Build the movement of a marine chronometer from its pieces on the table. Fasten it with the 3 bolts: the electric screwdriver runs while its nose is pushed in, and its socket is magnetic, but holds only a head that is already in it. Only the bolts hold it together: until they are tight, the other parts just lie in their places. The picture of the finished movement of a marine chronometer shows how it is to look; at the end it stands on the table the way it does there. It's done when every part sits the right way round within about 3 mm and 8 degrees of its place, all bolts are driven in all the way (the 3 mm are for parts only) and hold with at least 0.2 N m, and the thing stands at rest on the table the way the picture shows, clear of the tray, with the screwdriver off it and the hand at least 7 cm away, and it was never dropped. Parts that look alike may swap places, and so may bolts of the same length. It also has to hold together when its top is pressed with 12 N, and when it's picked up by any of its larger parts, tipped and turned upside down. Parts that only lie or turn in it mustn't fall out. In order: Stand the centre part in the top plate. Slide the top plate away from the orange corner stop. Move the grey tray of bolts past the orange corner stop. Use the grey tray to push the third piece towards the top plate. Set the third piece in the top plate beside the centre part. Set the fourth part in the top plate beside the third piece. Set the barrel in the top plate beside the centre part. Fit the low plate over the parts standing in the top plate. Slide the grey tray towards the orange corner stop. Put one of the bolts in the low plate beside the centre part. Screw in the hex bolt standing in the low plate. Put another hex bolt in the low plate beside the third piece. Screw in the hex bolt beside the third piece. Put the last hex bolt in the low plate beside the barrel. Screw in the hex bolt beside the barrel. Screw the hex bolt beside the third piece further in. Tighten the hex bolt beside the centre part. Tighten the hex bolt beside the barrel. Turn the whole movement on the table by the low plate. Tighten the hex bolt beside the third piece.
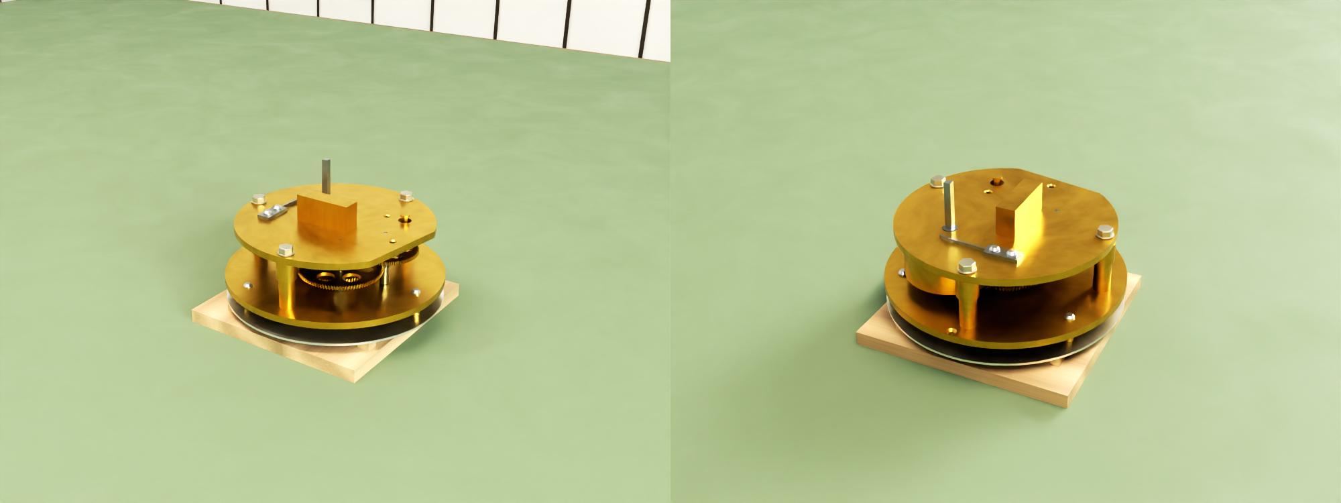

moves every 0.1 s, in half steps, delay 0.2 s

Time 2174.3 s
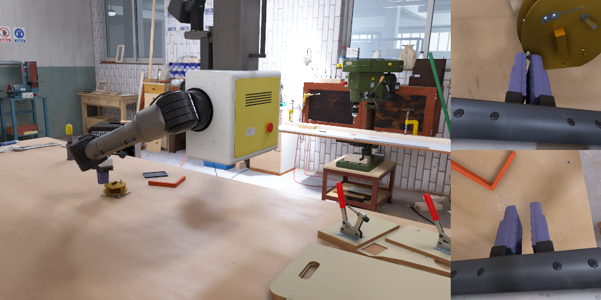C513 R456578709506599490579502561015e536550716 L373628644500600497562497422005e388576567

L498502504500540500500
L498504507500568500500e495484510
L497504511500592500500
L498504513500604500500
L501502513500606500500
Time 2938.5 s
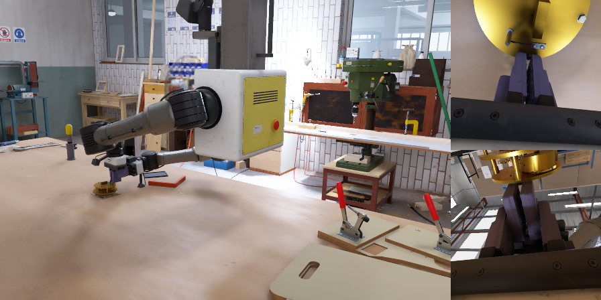C513 R382621659429511430570508429031e496597688 L384629660498600502430497571004e392566578

hold
hold
hold
hold
hold
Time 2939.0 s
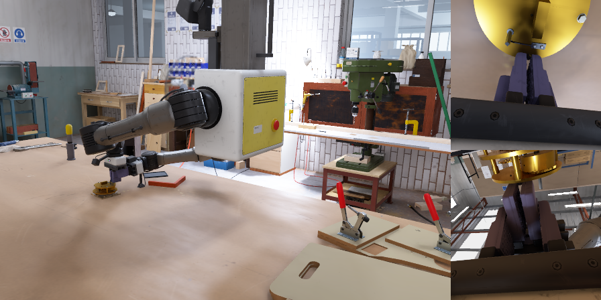C513 R382621659429511430570508429031e496597688 L384629660498600502430497571004e392566578

hold
hold
hold
hold
hold
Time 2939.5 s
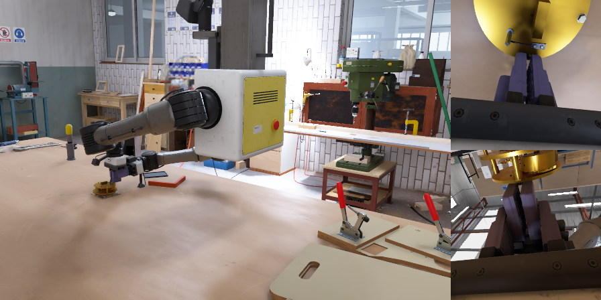C513 R382621659429511430570508429031e496597688 L384629660498600502430497571004e392566578

hold
hold
hold
hold
hold
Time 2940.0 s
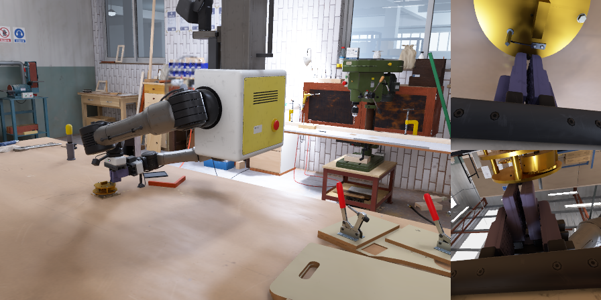C513 R382621659429511430570508429031e496597688 L384629660498600502430497571004e392566578

hold
hold
hold
hold
hold
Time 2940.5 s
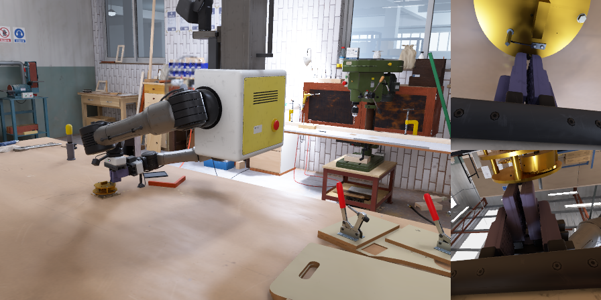C513 R382621659429511430570508429031e496597688 L384629660498600502430497571004e392566578

hold
hold
hold
hold
hold
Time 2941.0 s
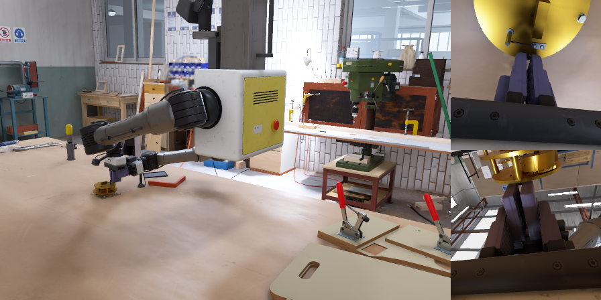C513 R382621659429511430570508429031e496597688 L384629660498600502430497571004e392566578

hold
hold
hold
hold
hold
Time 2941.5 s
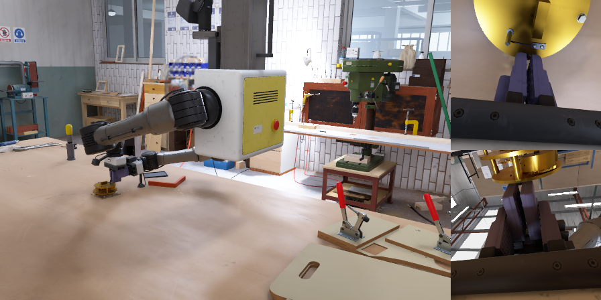C513 R382621659429511430570508429031e496597688 L384629660498600502430497571004e392566578

hold
hold
hold
hold
hold
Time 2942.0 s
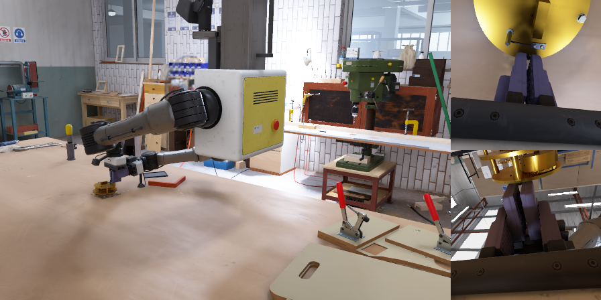C513 R382621659429511430570508429031e496597688 L384629660498600502430497571004e392566578

hold
R504500499500502500500 L501534499501502499500
R503502497500514500500 L502534496501514499500
R503502497499528499500 L503532494501528499500
R504502496499536499500e536508515 L503532494501538499500
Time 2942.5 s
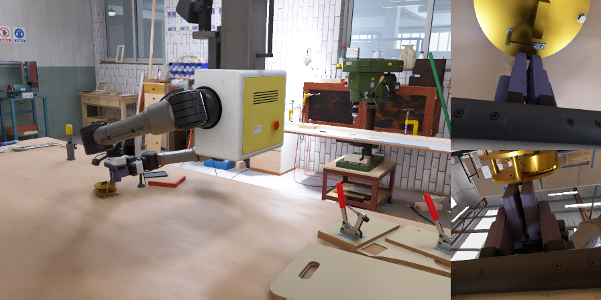C513 R382621659429511430570508429031e496597688 L384629660498600502430497571004e392566578

R506502497500538500500 L503532494501538499500
R504500499500538500500 L503532494501538499500
R503500497499538499500 L503532494500538497500
R503500497499538499500 L502532493500538497500
R503498497500538500500 L502532493499538499500
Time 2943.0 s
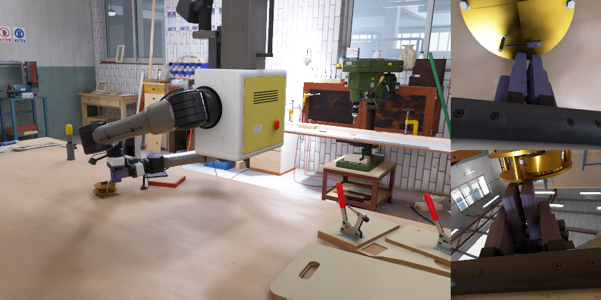C513 R383621658413511452549509413031e504599692 L385629659498600503452496588004e392566577

R503498497499538501500 L502532493499538499500
R503498497500536500500 L502532493499538499500
R503498497500538500500 L502532493499538499500
R501498499500538500500 L502532493499540499500e501506499
R500498497500538500500 L499532493499540499500
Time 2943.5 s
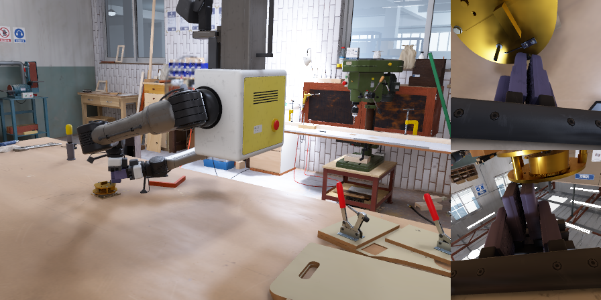C513 R384621657402511485516508402031e500592696 L386629658499600503485497599004e391565575

R500498497500538500500 L499532493499540499500
R500498497501538501500e480524458 L499532493499540499500
R500500497500536500500 L500532494499538499500
R501500499499524501500 L500532494499526499500
L500532497
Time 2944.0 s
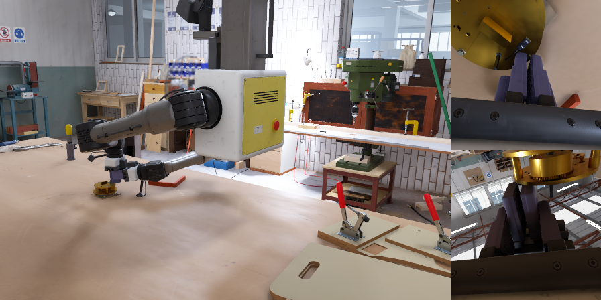C513 R385621656403511522478508403031e496597688 L387629655501600503522497597004e390564574

R501500501500504500500
hold
hold
L501532499499502499500
hold
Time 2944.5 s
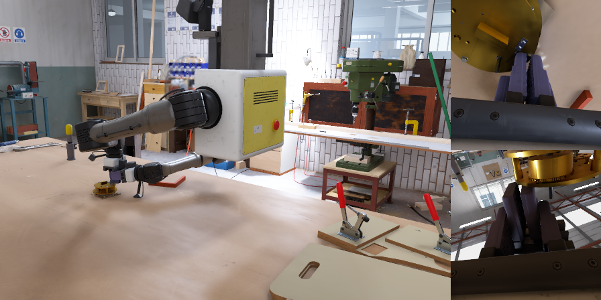C513 R385621656406511533468508406031e494599684 L387629655501600503533497594005e389563574

hold
hold
hold
hold
hold
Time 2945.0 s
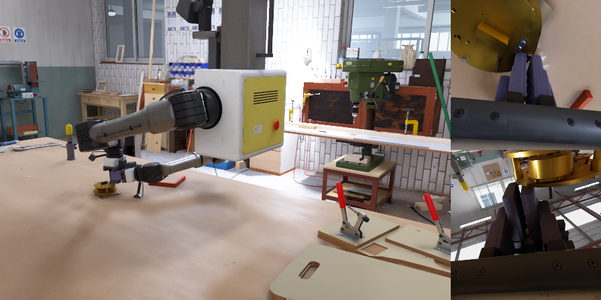C513 R385621656406511533468508406031e494599684 L387629655501600503533497594005e389563574

hold
hold
hold
hold
hold
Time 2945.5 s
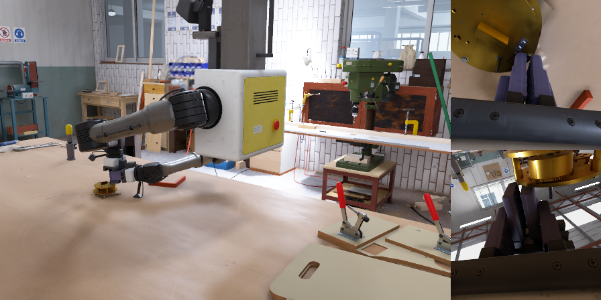C513 R385621656406511533468508406031e494599684 L387629655501600503533497594004e389563574

hold
hold
hold
hold
hold
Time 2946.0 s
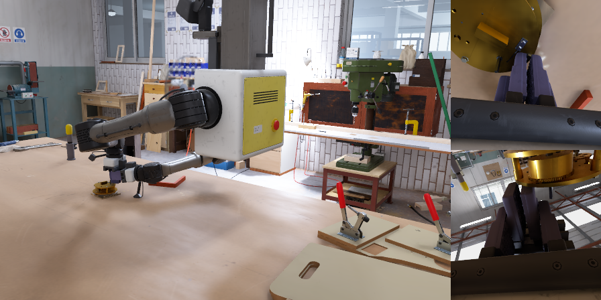C513 R385621656406511533468508406031e494599684 L387629655501600503533497594004e389563574

hold
hold
hold
hold
hold
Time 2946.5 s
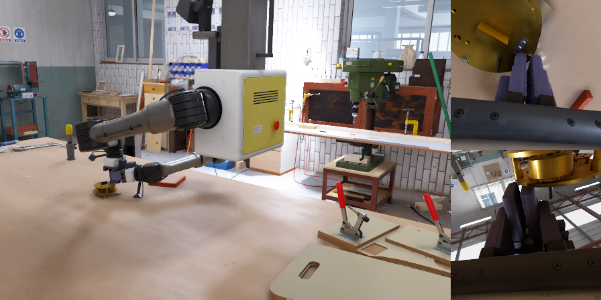C513 R385621656406511533468508406031e494599684 L387629655501600503533497594004e389563574

hold
R501500501500500500515
hold
hold
hold
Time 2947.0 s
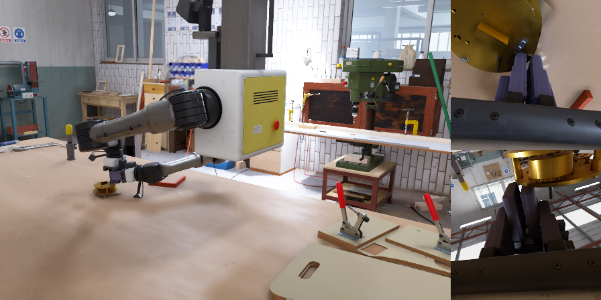C513 R385621656406511533468508406031e494599684 L387629655501600503533497594004e389563574

hold
hold
hold
R511498498
R524494494
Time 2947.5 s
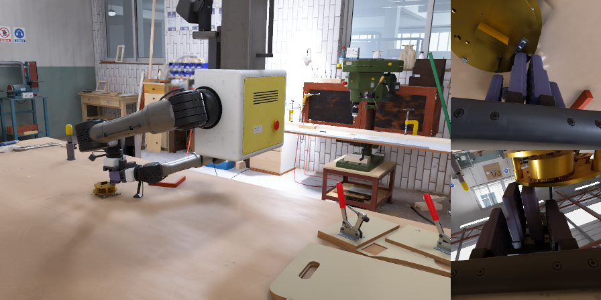C513 R385621656406511533468508406046e494599684 L387629655501600503533497594005e389563574

R537492490e519502515 L501530499
R541488489 L501528499
R541490489 L501526499
R543488487 L500524500
R534488490 L500522500
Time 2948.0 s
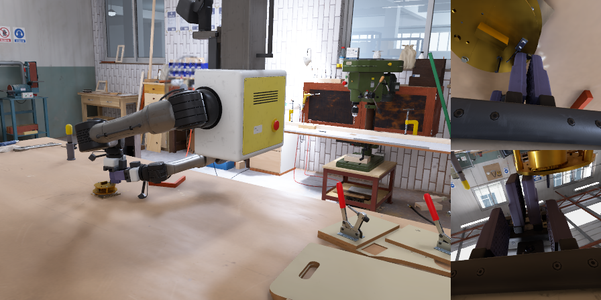C513 R391620654406512533468508406046e497600686 L387629655501600503533497594005e389563574

L500518500
L500516500
L500514500
R500502500 L500512500
L500510500
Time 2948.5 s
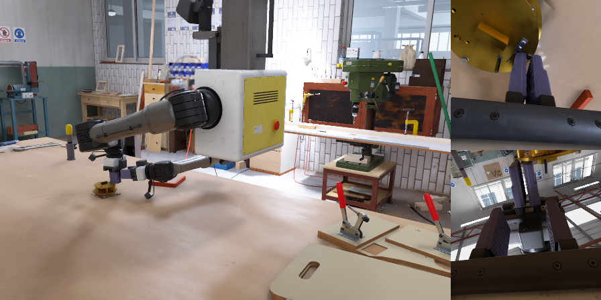C513 R397618652406511533468508406046e501601688 L387629655501600503533497594005e389563574

L500508500
L500506500
L500504500
L500500500499502499514
L500500500499502499504
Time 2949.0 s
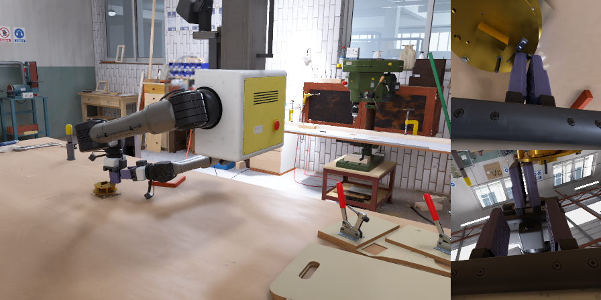C513 R397618652406511533468508406046e501601688 L387629655501600503533497594005e389563574

R500500500 L500500500499502499509
L500496500
L499492496500500500500
L501488501
L500484503
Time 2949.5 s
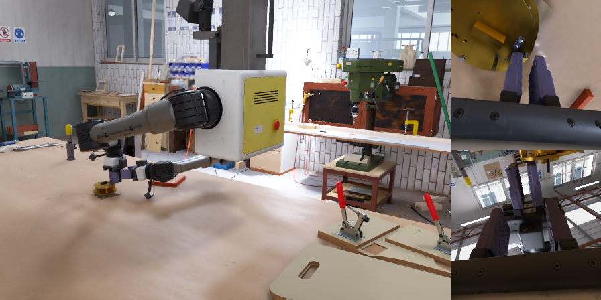C513 R397618652406511533468508406046e501601688 L387629655502600502534498594008e389563574

L499484501
L499486499
L499488499
L500486500
L500490500
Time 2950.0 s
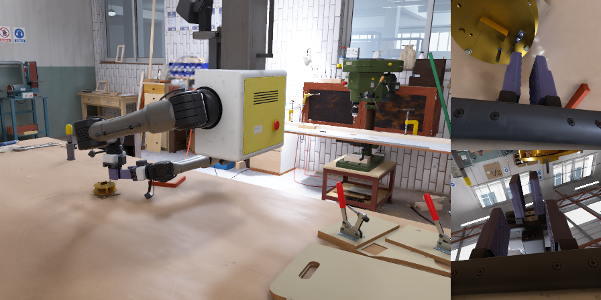C513 R397618652406511533468508406046e501601688 L387625655502600503534497594014e388561573

L500496500
hold
hold
hold
hold
hold
hold
hold
L500500500
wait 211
R503498500 L500500500500498500503
R521492502503496500500e515490519 L497498497500494500500
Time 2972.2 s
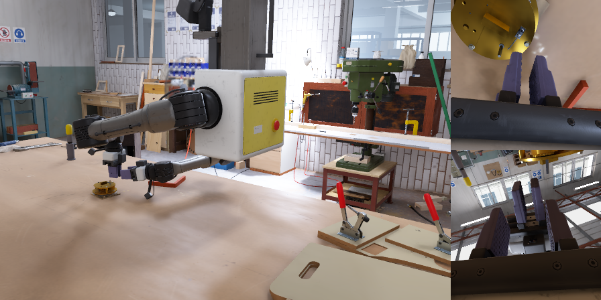C513 R397618652406511533468508406046e501601688 L387623655502600503534497594014e388560573

R545482504504490502500 L493498496500486500500
R568472508507484502500 L490498493500478500500
R582468506510482502500 L489498491499472499500
R589462505511480503500e572470559 L486496488500466500500
R592460505510478505500 L483496488500464500500e493494490
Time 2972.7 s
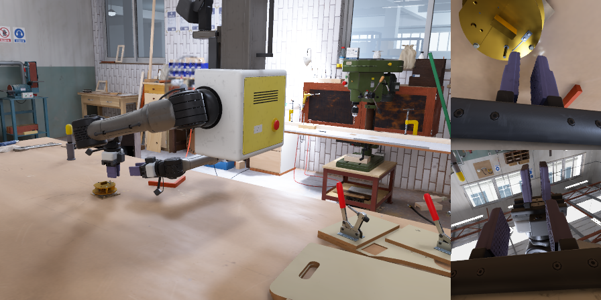C513 R408613653404509526475511404046e508599694 L385622654501600503522497597017e388560572

R592458507511480506500 L483496488500464500500
R593460506512480508500 L483496488500464500500
R596458506512480510500e591454541 L485496487500466500500
R597460505514478509500 L483496488500466500500
R582460503517474506500 L482496489500464500500
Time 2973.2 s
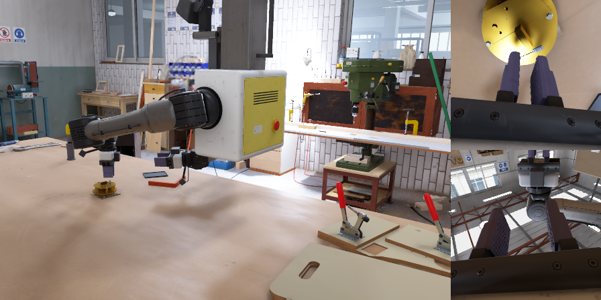C513 R432602655400502508493521403046e529590708 L380621651500600503489497599017e386560569

R564462498521472505500 L481496488500464500500
R540464493521470505500 L482496487500464500500
R524470491523468504500 L482496484500464500500
R516474491523468504500 L482496487499466499500
R516476491523470504500 L481496488499466499500
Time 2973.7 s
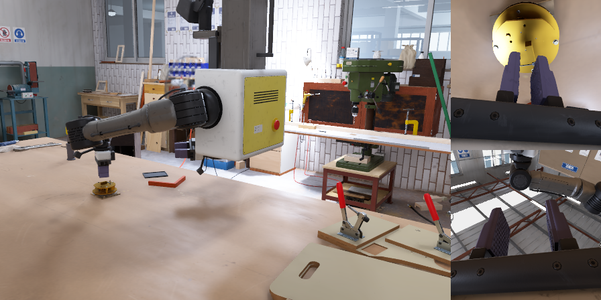C513 R449592654401498484514537408046e549576717 L375620648499600503458497591017e385560566

R519480491523470504500 L483498488500466500500
R522482491524472502500 L483498488500466500500
R523486492525472501500 L488496490500474500500
R524490497524472499500 L490496493500480500500
R527494500524472499500
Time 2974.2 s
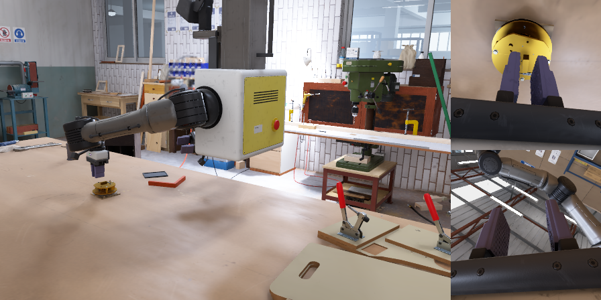C513 R453586652409502458536556425046e556565720 L370619645499600503432497573017e385560563

R530494500526472498500 L499500499500496500500
R532498503527472497500
R535500508526474495500 L500500500
R536502513527476494500
R539502513527476494500
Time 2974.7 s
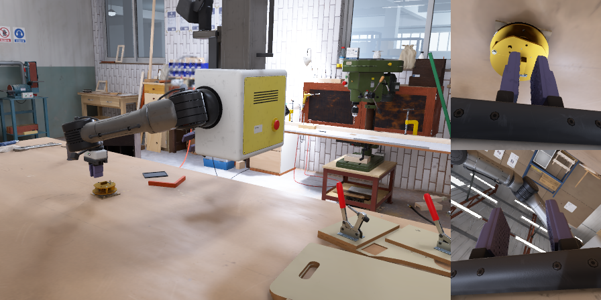C513 R461584652423516438553570452046e563556721 L368619644499600503427497568017e384560562

R540504517527476494500
R540506520527476491500
R540506525529476490500
R541506530529478490500
R543506534529480490500
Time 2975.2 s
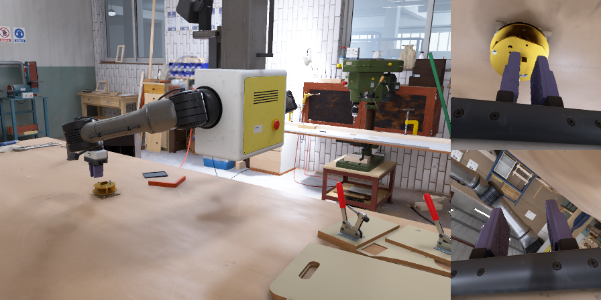C513 R470585655437535430564574480046e572549720 L369619644499600503427497568017e384560562

R546508534530480488500
R547508538529482487500
R547506541529482487500
R546504547530482485500
R548504551532484484500
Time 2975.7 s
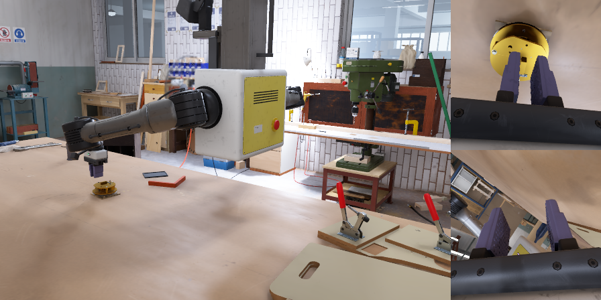C513 R483587665457562434573567515046e580543717 L369619644499600503427497568017e384560562

R550502554530486483500
R550502554530486483500
R541500555530488483500
R524498555530488483500
R487502550529490481500
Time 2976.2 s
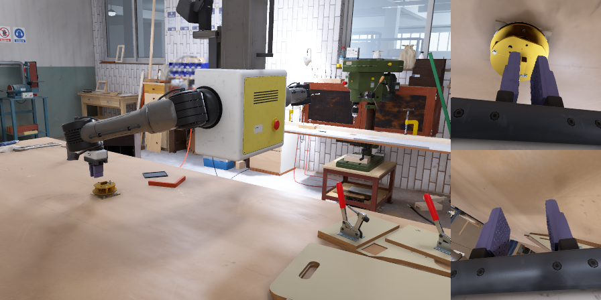C513 R495587678476583450577547542046e588538713 L369619644499600503427497568017e384560562

R450504546529492481500
R419504540527492483500
R405504533526494484500
R403508528525496485500e366516538
R408508528523496487500 Le497492500
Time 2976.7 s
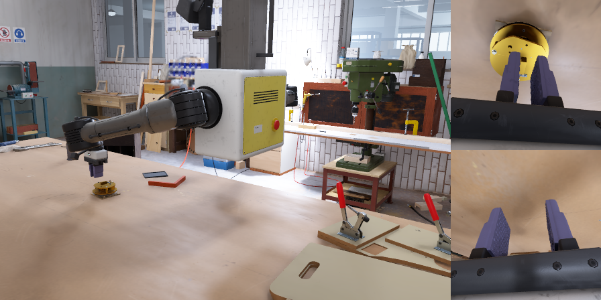C513 R486588690494596472579522558046e574541719 L369619644499600503427497568017e384560562

R423504523520496487500
R440502518515498489500
R464504509509498495500
hold
hold
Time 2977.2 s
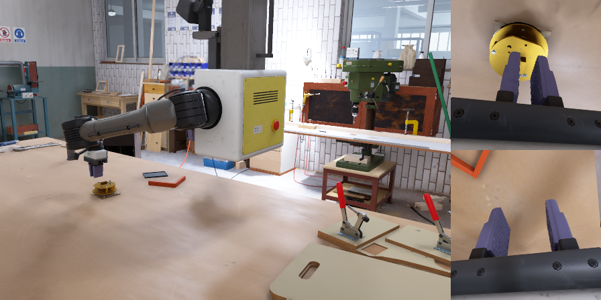C513 R466590696506599489579502562046e545543726 L368619644499600503427497568017e384559562

hold
hold
hold
hold
hold
hold
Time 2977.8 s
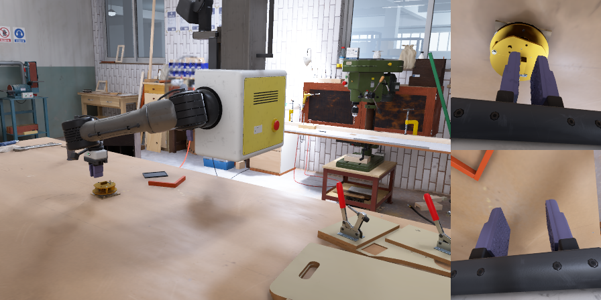C513 R465590696506599490578501562046e543543726 L369619644499600503427497568017e384559562

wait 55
L505506506
L514512517
L522518526
L525522526
L518520519
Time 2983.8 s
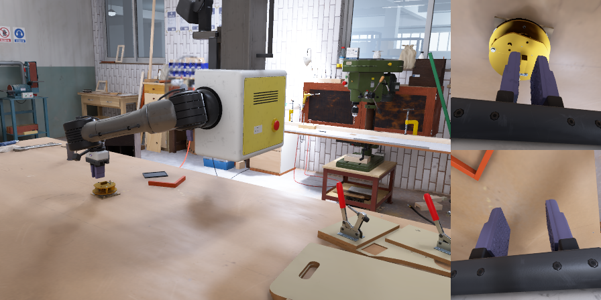C513 R465590696506599490578502562046e543543726 L370621647499600503427497568017e385560564

L510516510
L501512504
L501512501
L500512500
L500514500
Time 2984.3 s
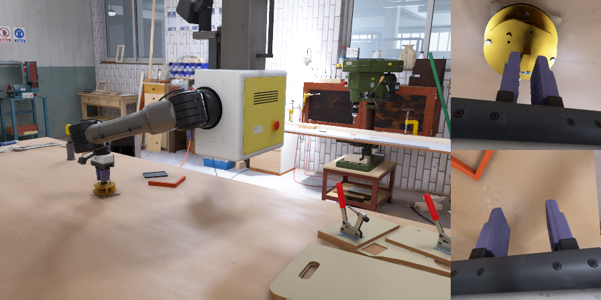C513 R465590696506599490578502562046e543543726 L373625650499600503427497568017e387563568

L500512500
L500512500
L499508499
hold
L500500500500500500483
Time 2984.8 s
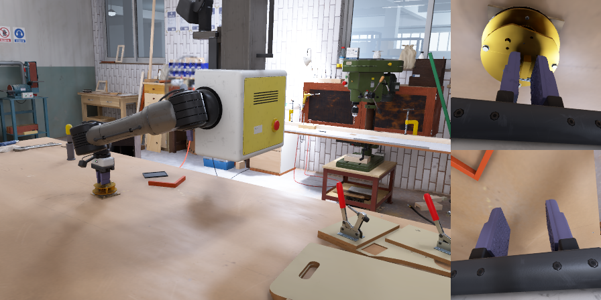C513 R465590696506599490578502562046e543543726 L373628650499600503427497568017e388565569

hold
hold
hold
hold
hold
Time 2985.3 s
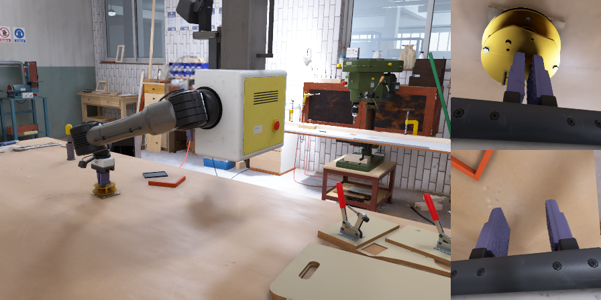C513 R465590696506599490578502562046e543543726 L374629650499600503427497568008e388565569

hold
hold
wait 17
L500500500500506500500
L500500500500514500500
L501500501500526500500
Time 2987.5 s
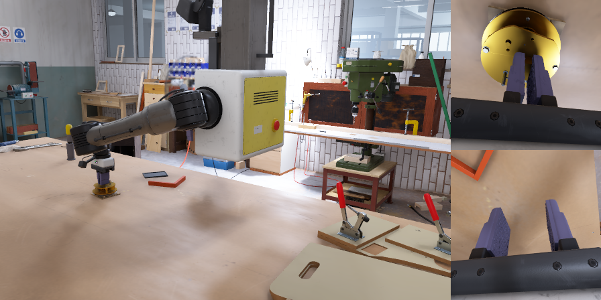C513 R465590696506599490578502562046e543543726 L374629650499600503427497568008e388565569

L501500501500532500500
L501500501500536500500
L501500501500538500500
L501500501500538500500
L503500500500538500500
